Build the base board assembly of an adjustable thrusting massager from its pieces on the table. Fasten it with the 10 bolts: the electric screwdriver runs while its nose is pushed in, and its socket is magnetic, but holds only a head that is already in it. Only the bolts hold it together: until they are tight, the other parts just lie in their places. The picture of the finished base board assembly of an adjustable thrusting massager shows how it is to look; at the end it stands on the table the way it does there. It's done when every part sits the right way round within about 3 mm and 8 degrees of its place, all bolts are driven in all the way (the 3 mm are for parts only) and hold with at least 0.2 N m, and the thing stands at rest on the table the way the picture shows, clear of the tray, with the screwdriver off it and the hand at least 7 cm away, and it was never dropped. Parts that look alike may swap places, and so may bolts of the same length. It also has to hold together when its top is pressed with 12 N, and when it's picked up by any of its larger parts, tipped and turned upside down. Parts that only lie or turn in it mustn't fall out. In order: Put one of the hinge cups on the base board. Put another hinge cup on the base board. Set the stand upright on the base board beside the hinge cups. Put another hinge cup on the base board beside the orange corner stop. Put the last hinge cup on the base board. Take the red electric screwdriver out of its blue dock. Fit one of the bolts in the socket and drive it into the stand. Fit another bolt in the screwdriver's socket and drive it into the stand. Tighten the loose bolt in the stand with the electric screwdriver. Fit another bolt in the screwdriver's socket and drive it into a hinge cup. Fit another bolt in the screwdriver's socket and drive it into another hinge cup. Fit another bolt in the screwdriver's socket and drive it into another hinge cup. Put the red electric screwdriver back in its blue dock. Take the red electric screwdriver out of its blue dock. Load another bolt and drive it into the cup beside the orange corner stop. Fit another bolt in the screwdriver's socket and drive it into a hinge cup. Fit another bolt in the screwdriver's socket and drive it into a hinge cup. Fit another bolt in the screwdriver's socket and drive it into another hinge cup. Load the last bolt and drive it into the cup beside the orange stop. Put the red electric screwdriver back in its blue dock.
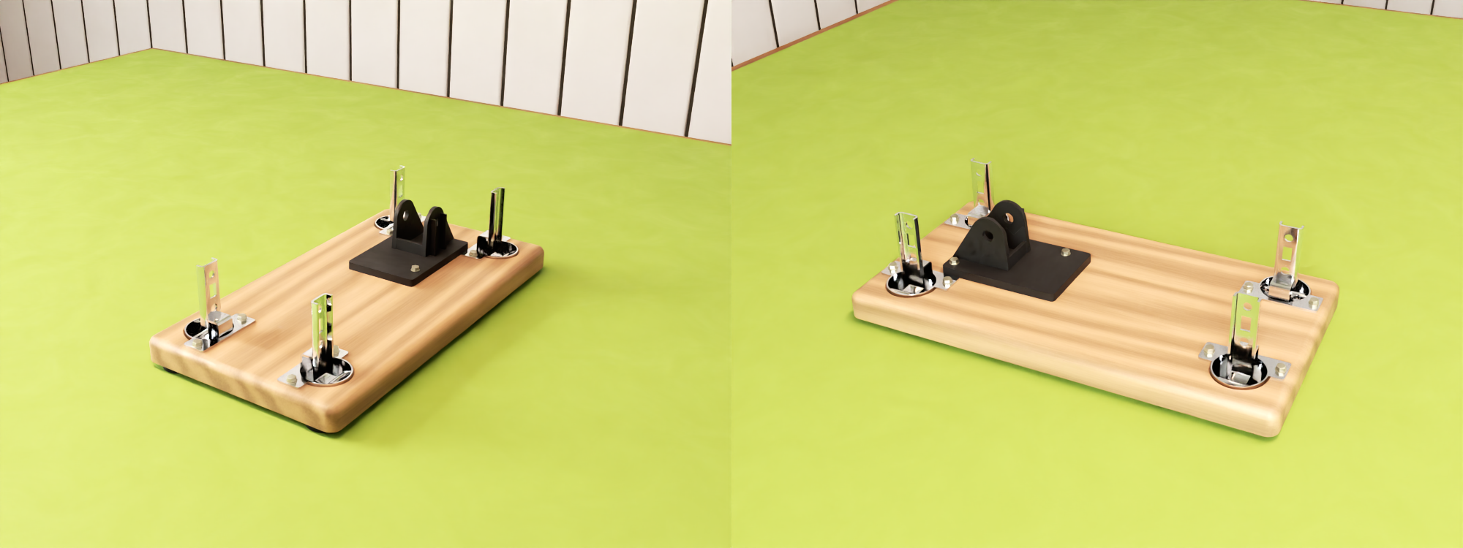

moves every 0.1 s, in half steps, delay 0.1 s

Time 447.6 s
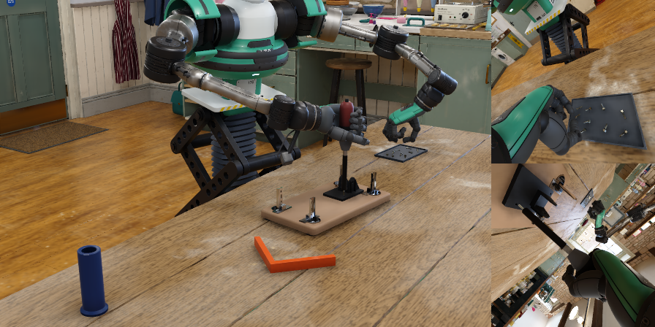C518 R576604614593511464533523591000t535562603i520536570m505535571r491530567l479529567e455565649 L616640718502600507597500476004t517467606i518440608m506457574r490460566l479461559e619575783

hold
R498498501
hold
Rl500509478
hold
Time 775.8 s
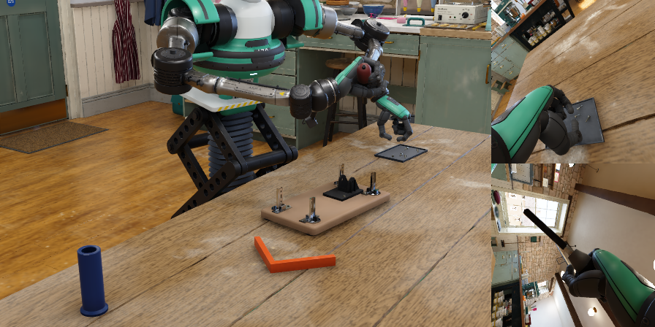C518 R587578628597516482524433570000t535562603i520536570m505535571r491531568l478529567e459572649 L612640722497600494411500545004t518467606i518439608m507457574r490460566l479461559e611575818

hold
hold
hold
hold
hold
Rl501509477
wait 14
L500502500500498500500
L498508497498494501500
L495514496498488501500
L493520492500482500500
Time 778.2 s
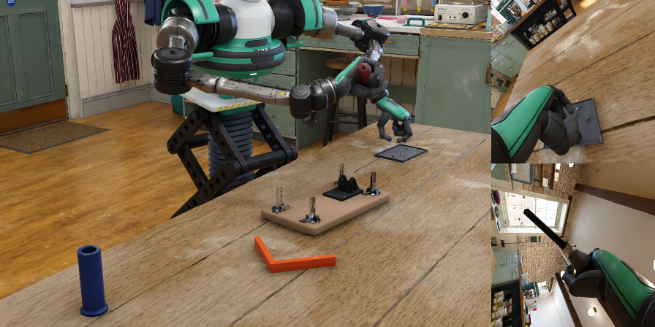C518 R587578628597516482524433570000t535562603i520536570m505535571r491531568l478529567e459572649 L612641721497600493409500542004t518467606i518439608m507457574r490460566l479461559e611576818

L495524491499478498500
L495526491499480498500
L495526496500486500500
L497524499500492500500
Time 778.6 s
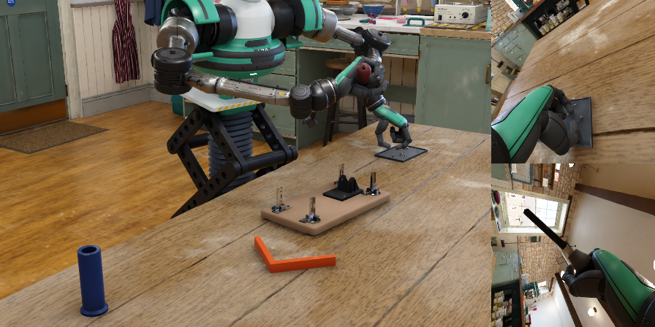C518 R587578628597516482524433570000t535562603i520536570m505535571r491531568l478529567e459572649 L611646719498600492404501529004t518467606i518439608m507457574r490460566l479461559e610582813

L498520501
L501510502
hold
hold
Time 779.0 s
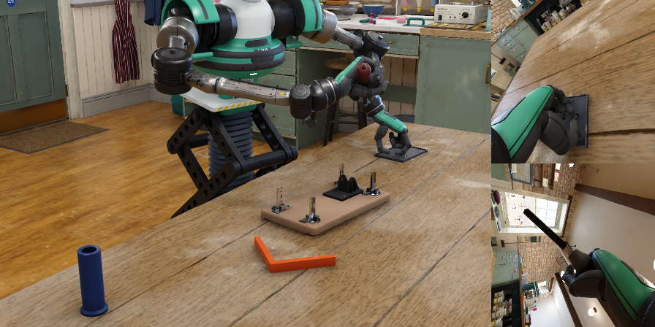C518 R587578628597516482524433570000t535562603i520536570m505535571r491531568l478529567e459572649 L611650719499600492404501527004t518467606i518439608m507457574r490460566l479461559e609585811

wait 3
L500500500
L500502500
L500504500
L498506501
L498506501
